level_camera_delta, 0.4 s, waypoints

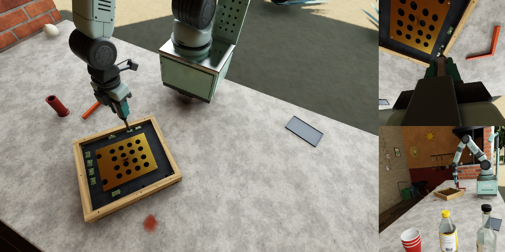R -199 464 352, 0 100 0, -89 0 47, 29. Camera 644, 5 84 54, 100 -6 0

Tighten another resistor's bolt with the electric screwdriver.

R500501502500500500471
